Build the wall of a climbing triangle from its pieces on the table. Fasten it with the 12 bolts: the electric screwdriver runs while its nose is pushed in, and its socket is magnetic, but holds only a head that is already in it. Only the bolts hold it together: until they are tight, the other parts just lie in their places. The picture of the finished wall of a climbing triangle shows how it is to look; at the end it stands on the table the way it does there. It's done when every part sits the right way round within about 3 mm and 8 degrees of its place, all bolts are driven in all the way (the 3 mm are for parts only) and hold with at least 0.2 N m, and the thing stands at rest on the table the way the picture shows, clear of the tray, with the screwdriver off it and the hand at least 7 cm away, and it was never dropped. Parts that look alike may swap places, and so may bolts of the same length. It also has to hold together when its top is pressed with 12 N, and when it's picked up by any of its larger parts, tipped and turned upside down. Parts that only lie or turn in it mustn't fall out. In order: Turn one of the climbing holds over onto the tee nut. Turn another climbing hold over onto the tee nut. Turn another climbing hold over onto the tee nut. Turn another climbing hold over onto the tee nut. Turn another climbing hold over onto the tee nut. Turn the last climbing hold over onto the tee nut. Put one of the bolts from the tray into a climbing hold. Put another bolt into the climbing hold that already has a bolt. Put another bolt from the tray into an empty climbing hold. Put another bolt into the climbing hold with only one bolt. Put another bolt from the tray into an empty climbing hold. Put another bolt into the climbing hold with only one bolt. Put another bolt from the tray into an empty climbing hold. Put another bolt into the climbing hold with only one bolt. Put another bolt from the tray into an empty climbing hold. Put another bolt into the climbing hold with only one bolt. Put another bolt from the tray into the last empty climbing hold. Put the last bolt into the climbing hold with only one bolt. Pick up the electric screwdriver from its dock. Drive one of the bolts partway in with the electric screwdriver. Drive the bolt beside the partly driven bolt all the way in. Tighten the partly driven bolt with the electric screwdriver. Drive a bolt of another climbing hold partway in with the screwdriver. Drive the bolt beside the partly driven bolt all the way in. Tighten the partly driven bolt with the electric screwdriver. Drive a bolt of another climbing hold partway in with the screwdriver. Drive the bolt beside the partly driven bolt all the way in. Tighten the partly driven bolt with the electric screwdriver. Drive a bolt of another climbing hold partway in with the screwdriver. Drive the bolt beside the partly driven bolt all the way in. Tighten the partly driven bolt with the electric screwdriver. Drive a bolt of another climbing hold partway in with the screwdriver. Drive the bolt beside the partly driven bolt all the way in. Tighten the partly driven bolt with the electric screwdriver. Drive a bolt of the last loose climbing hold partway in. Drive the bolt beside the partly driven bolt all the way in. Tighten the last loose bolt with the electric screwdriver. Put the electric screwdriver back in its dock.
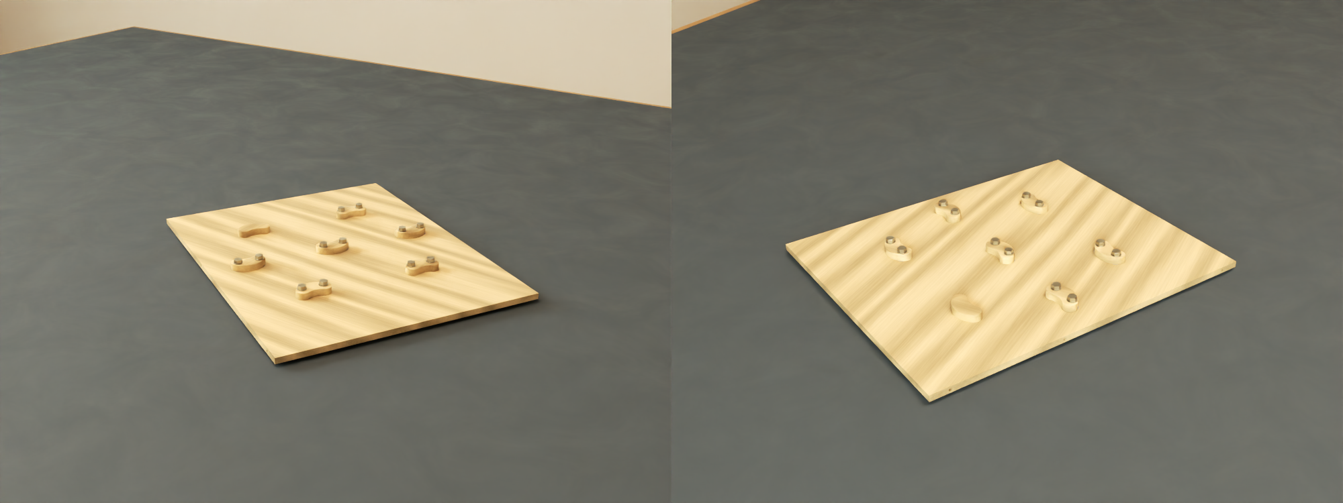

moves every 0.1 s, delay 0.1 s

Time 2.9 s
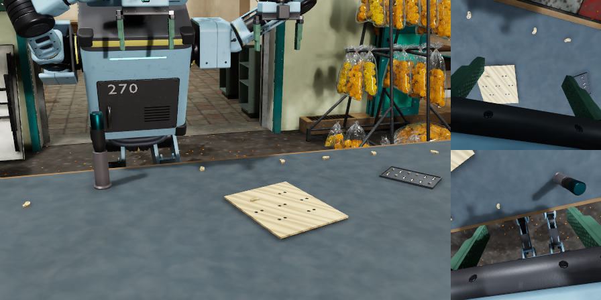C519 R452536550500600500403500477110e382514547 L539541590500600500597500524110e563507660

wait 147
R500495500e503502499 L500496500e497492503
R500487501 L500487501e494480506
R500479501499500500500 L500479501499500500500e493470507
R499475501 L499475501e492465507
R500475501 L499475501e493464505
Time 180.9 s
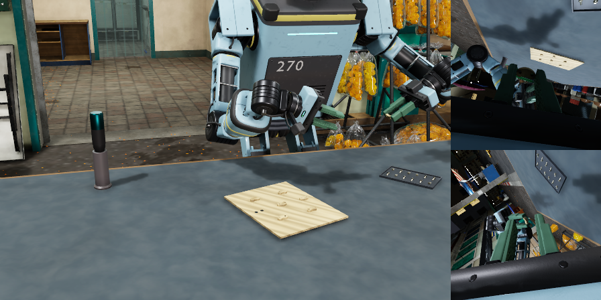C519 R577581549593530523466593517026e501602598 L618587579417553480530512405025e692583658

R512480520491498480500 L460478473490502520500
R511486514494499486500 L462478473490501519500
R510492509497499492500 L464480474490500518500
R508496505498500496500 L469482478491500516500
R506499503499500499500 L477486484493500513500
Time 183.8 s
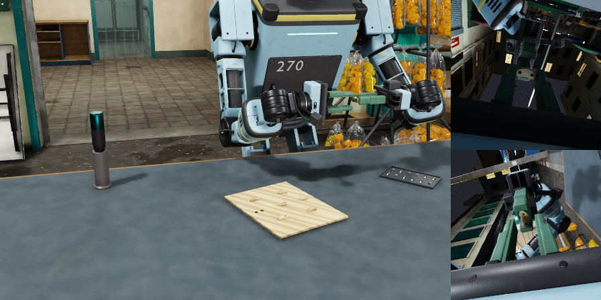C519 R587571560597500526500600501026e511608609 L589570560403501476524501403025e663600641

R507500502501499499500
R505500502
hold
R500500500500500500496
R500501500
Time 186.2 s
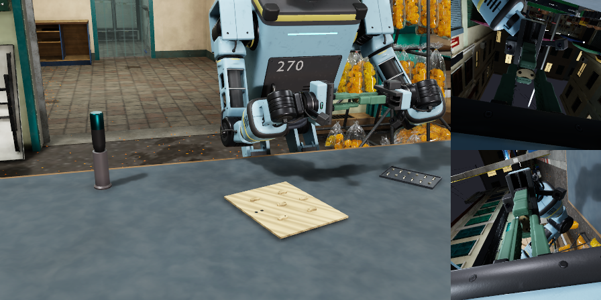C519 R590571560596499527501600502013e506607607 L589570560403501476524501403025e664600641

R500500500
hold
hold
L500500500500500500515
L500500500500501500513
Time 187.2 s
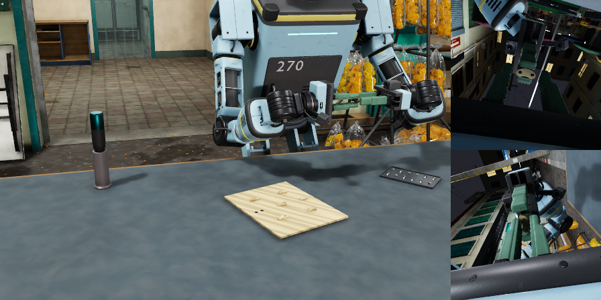C519 R590571560596499527501600502013e506607607 L589570560403501477523501403038e663600641

R494500498 L512500503
R491502496497499501500 L515501504500500498500
R488505492493499503500 L518504505502499494500
R484508487487500506500 L521508506503500487500
R480513482479499510500 L525513507505500480500
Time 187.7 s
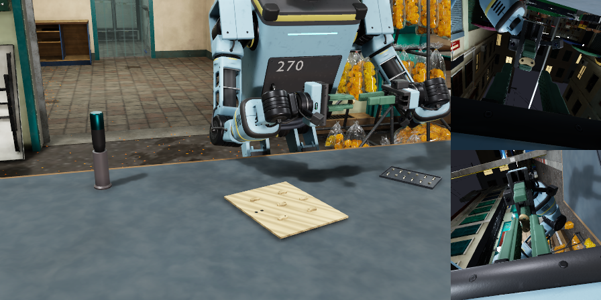C519 R586572558596502527499600497013e503606605 L596571562403505476524501403038e668599644

R475518478474497513500 L530516508507500475500
R471519476472494514500 L534518510507500472500
R469520474470492515500 L537519511507500471500
R469520474471490515500 L537520512508500471500
R469521473472489515500 L539519512508501470500
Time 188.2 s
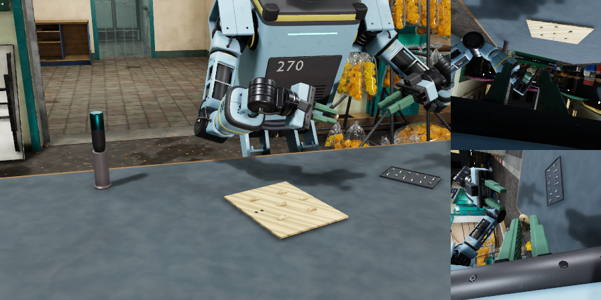C519 R570582545588541525478581445013e489594591 L615581567419555479525500403038e688581643

R469523472472487516500 L540518511508501470500
R468524472473485516500 L541517511508500470500
R468524472475483517500 L541516511507500470500
R468524473477481517500 L539515510507500471500
R467523472478479517500 L538515510508500472500
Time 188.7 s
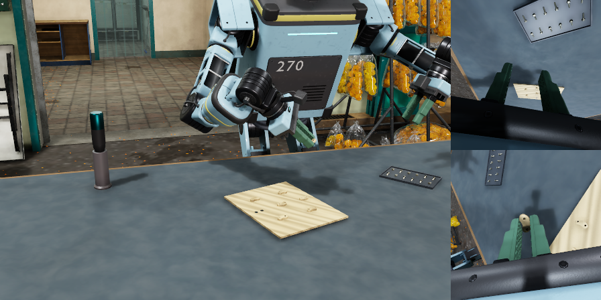C519 R552595530564575518482537409013e482582581 L637590573462592490524500403038e695568640

R466524471479478518500 L535513510507500474500e507479493
R466524472481478518500 L528509508505500480500e508477496
R466525472483477519500 L519505506503500486500e506482497
R467526471485476519500 L510503504502500492500
R468526473488476519500 L504502502e502494499
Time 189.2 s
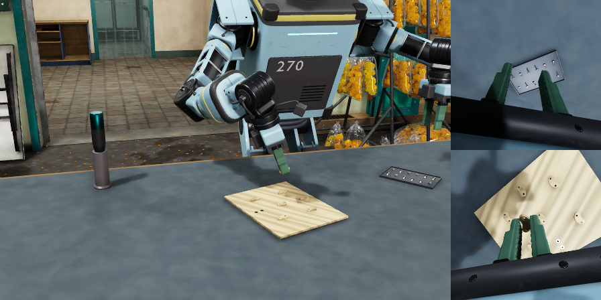C519 R533608515528596508518503402013e481572575 L652596577499600499525499403038e698559638

R471522477491478517500 L500501500501501499500
R478519483493483514500
R486517488495488510500 L499500500500500500500
R493514493498493506500
R498511497499497502500
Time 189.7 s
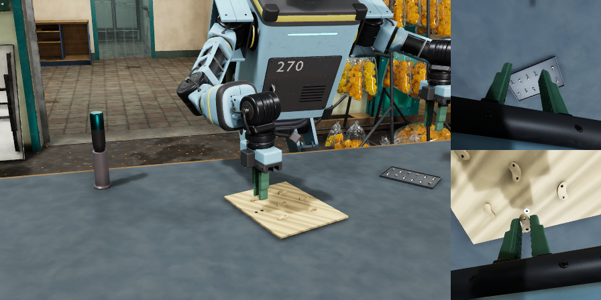C519 R521619505501600500548500413013e484569572 L653596577501600500524500403038e698558637

R500510499
R500509500
R501507501
R501506501
R500504500
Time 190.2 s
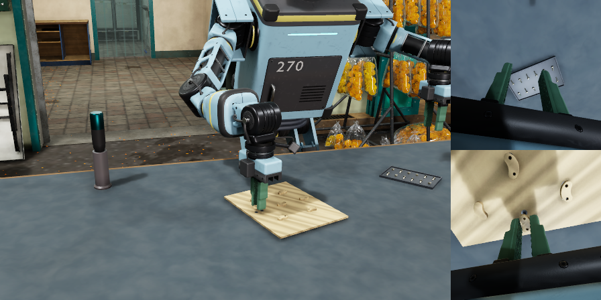C519 R521624505500600500550500413013e484570573 L653596577500600500524500403038e698558637

hold
hold
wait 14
R501501500
R501503500
R501504500499501500500
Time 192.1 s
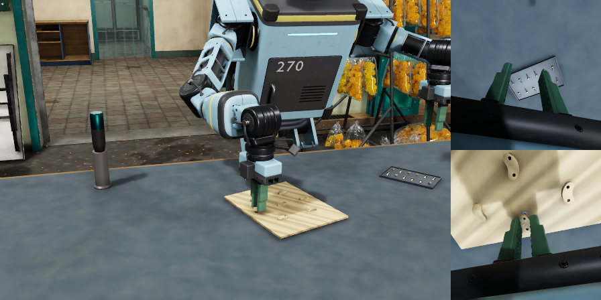C519 R521625504500600500550500413013e484571573 L653596577500600500524500403038e698558637

R500503500
R499502500
R500502500
R500502500
hold
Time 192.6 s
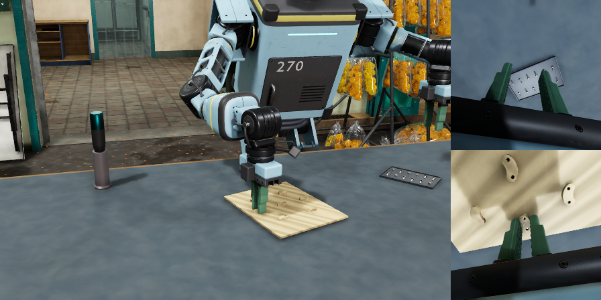C519 R521626504500600499549499413013e484571573 L653596578500600500524500403038e698558637

hold
hold
hold
hold
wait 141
R500502500500500500514
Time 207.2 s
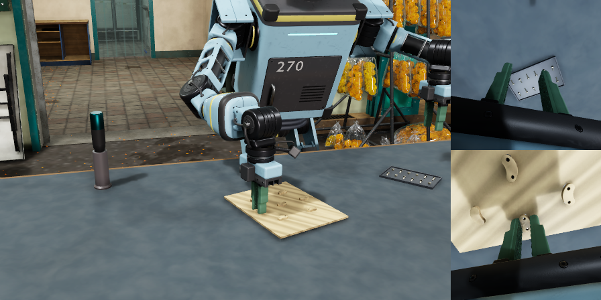C519 R521626504500600499549499413013e484571573 L653596578500600500524500403038e698558637

R500502500500500500513
hold
hold
hold
R500499500
R500496500
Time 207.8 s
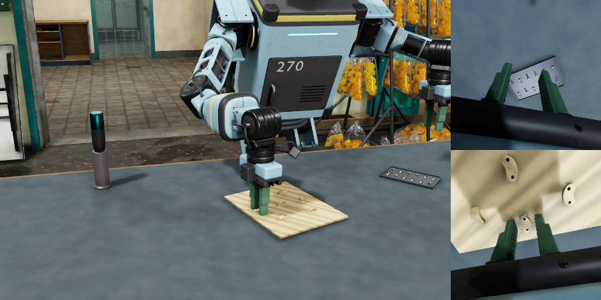C519 R521626504500600499549499413026e484571573 L653596577500600500524500403038e698558637

R500490500
R501486500
R501482498
R500478496
R501470493
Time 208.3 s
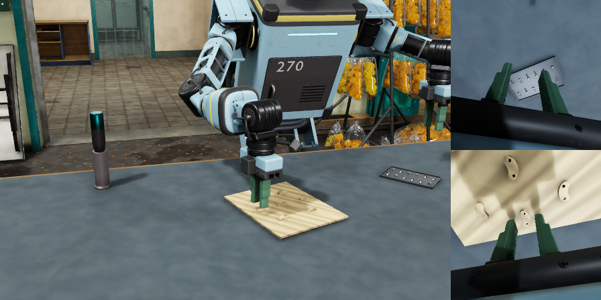C519 R521621504500600498549499413026e484569572 L653596577500600500524500403038e698558637

R503462490
R504457488
R503455487
R503453486
R504453486
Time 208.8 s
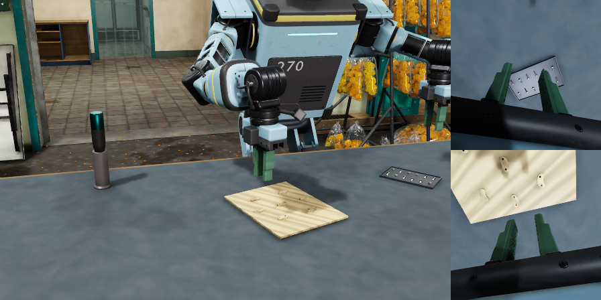C519 R522600499500600499549499413026e487559567 L653596577500600500524500403038e698558637

R503455486
R503458487
R502465490
R502474493
R502484495
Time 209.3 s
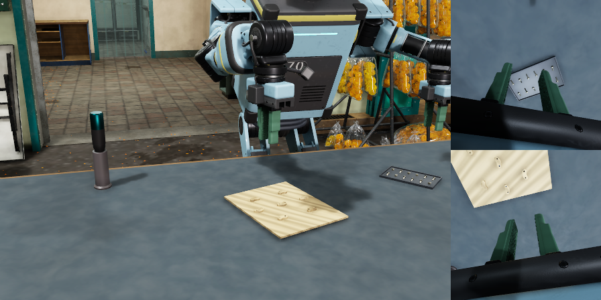C519 R524577492500600499549499413026e497542562 L653596577500600500524500403038e698558637

R501492497
hold
R500499499
hold
hold
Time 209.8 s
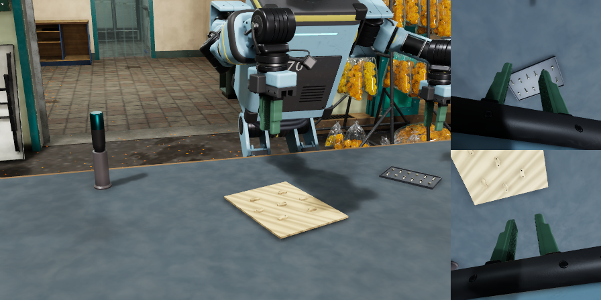C519 R524572490500600499549499413026e500537561 L653596577500600500524500403038e698558637

hold
hold
B500498500
B500494500
B500489500
B500485500
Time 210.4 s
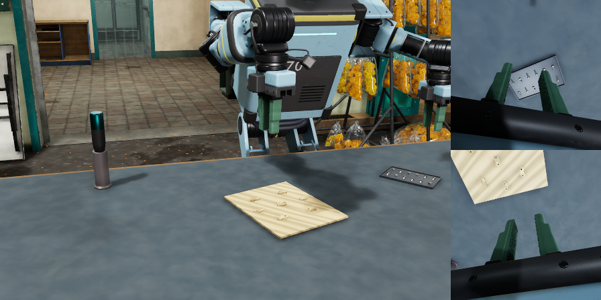C519 R523572490500600499549499413026e499537561 L652596577500600500524500403038e697558637

B500481500
B500478500
B500475500
B500472500
B500469500
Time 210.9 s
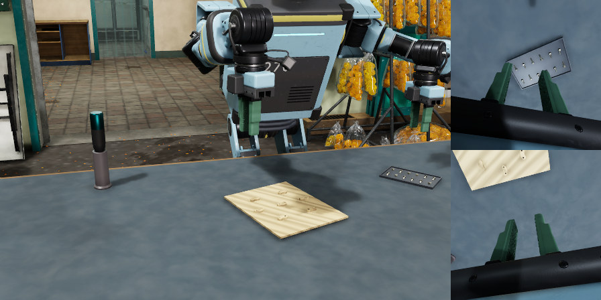C519 R510572487500600499549499413026e485537558 L638596574500600500524500403038e683558634

B500467500
B500465500
B500463500
B500462500
B500462500
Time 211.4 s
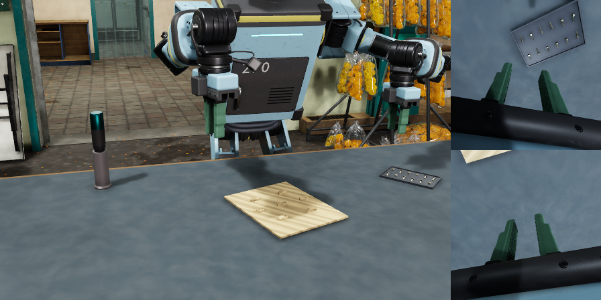C519 R491572482500600499549499413026e466537553 L619596569500600500524500403038e664558629

B500463500
B500463500
B500464500
B500465500
B500467500
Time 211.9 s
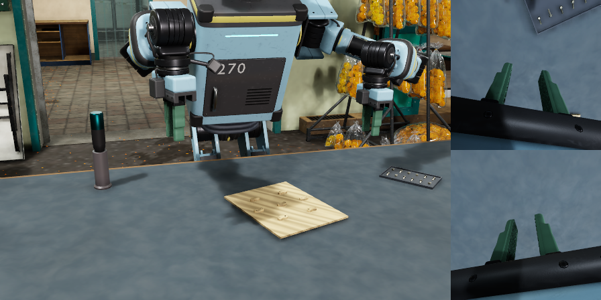C519 R471572477500600499549499413026e447537548 L599596565500600500524500403038e645558625

B500469500
B500472500
B500475500
B500478500
B500482500
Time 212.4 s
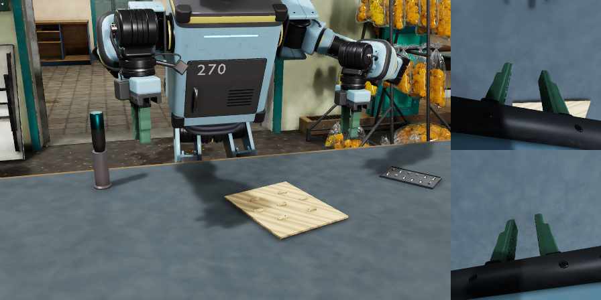C519 R456572474500600499549499413026e432537545 L585596561501600500524500403038e630558621

B500486500
B500490500
B500494500
hold
hold
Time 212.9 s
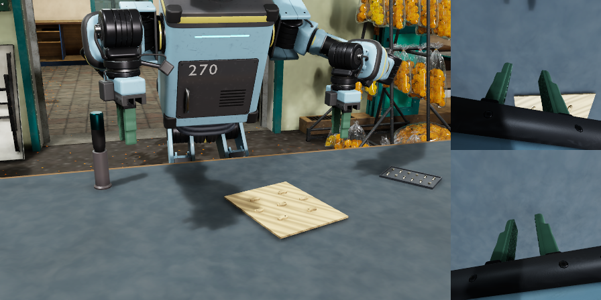C519 R452572473500600499549499413026e428537544 L580596560501600500524500403038e626558620

hold
hold
hold
hold
hold
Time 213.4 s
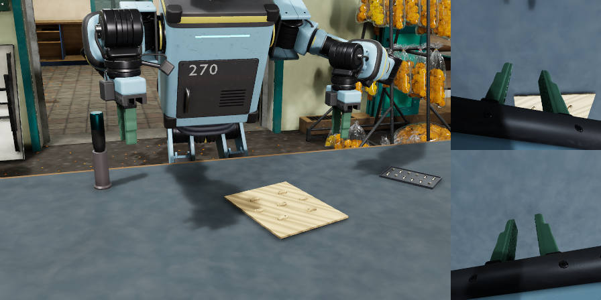C519 R452572473500600499549499413026e428537544 L580596560500600500524500403038e626558620

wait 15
L500500500500499500473
L501500500500498500500
L503501499499494501500
L506502499497487503500
L510502499496480504500
L514502499495474506500
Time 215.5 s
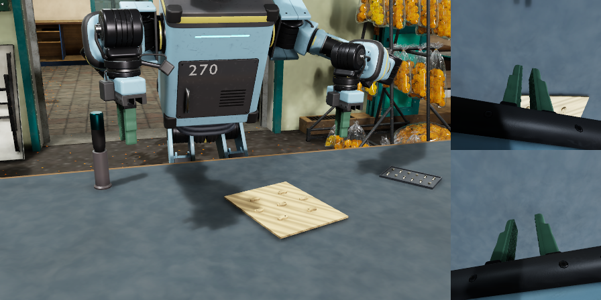C519 R452572473500600499549499413026e428537544 L582596560498600498534499406011e627558622

L515503499495470507500
L515503498496469508500
L514503498496469509500
L514503498497469510500
L515503499497470511500
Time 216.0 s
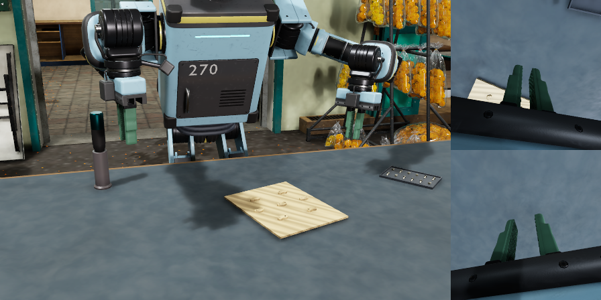C519 R452572473500600499549499413026e428537544 L590598559488598485582501443011e632558635

L516504498498470511500
L515504498499470512500
L514504498499470513500e505493520
L515505498499470514500
L515505498500471515500
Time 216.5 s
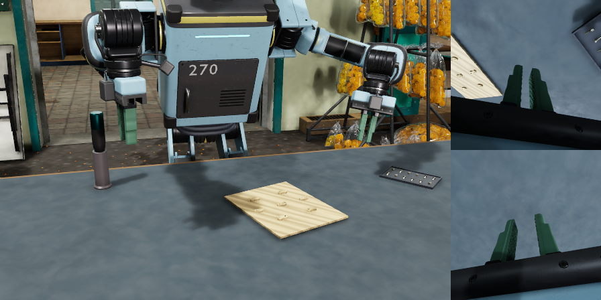C519 R452572473500600499549499413026e428537544 L598600558478594473598522496011e634556647

L515506498501471516500
L515506497502472516500
L515507498502472516500
L515506498503473517500
L515506498503474518500
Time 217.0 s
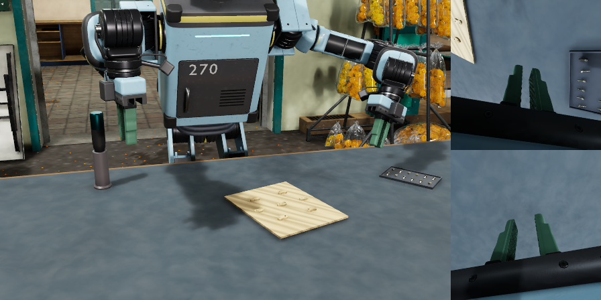C519 R452572473500600499549499413026e428537544 L607604556469586461574548546011e636554655

L515507498504474519500
L515508499504474520500
L515508498505475520500
L516508498505476521500
L515509498506476522500
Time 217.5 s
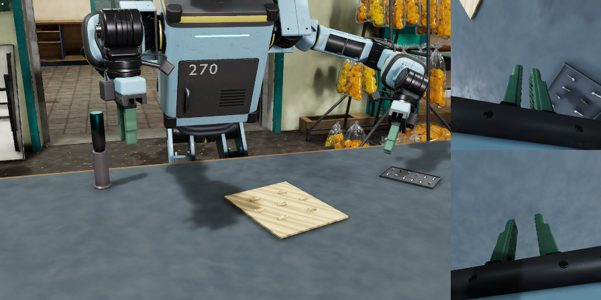C519 R452572473500600499549499413026e428537544 L615607555460577450522561576011e636554659

L515509498506477522500e500501503
L516509498507478522500
L517509499507479523500
L515509499508479524500
L515510498508480524500
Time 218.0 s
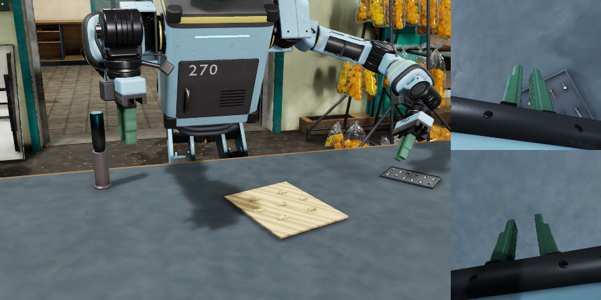C519 R452572473500600499549499413026e428537544 L624612554452565441463547580011e635557660

L515510498508481524500
L514510499508483524500
L513509499508485522500
L510509499507488518500
L507509499504492512500
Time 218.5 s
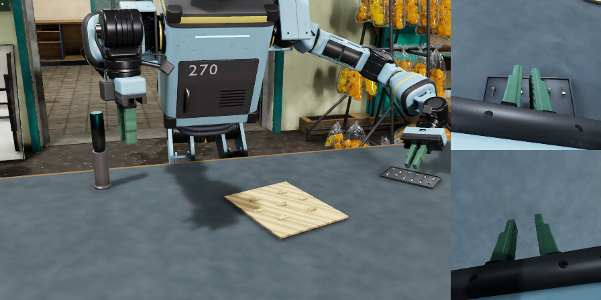C519 R452572473500600499549499413026e428537544 L631617553447552433426509566011e632564657

L504510500502496507500
L501510500501498503500
L500508500
L500506500
L500504500
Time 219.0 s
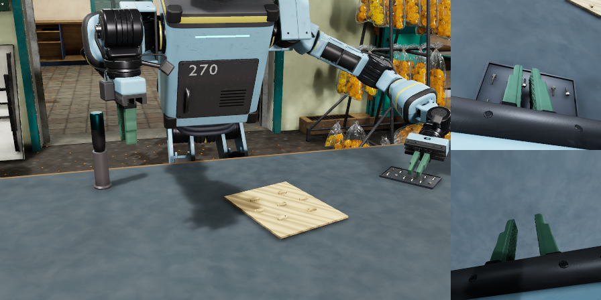C519 R452572473500600499549499413026e428537544 L633622553446549432421500562011e631568656

hold
hold
hold
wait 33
L499502501501502500500
L499505503501504500500
